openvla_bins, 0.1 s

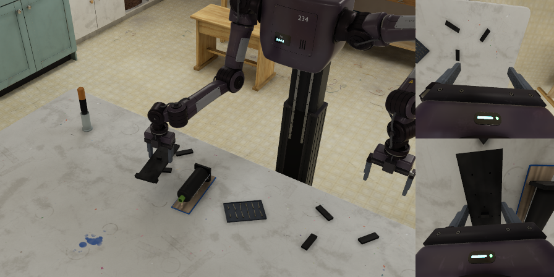R -185 72 1929, -2 79 61, 93 23 -27, 74. L 546 138 1505, -1 79 61, 83 35 -43, 110. Base. Camera 1332, 1 -79 -61

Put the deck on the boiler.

140 126 123 128 132 132 149 128 128 128 128 128 128 255 128 128 128
